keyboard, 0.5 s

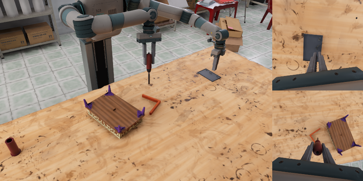R 72 638 1080, 2 97 -23, -96 -4 -28, 35. L 579 866 1373, 2 100 -3, 68 0 74, 8. Base. Camera 1684, 0 62 79, 100 0 0

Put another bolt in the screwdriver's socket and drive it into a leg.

R> d20 f26 w38 i1 q12 l2 x35
